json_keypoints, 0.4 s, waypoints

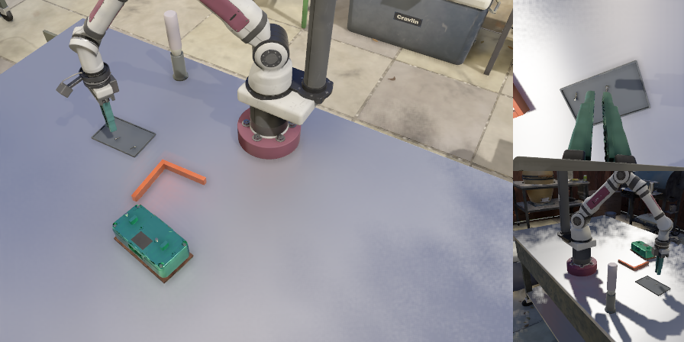R 232 -340 72, 5 2 -100, -41 -91 -4, 10. Camera 783 442 936, -54 -34 -77, -52 86 -1
{"arm": {"points": [226.1, -343.0, 192.0, 238.3, -326.4, 72.9, 226.0, -353.8, 71.6]}}

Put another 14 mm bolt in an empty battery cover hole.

{"arm": {"points": [216.9, -347.1, 170.1, 222.8, -333.6, 50.0, 210.0, -360.7, 50.1]}}
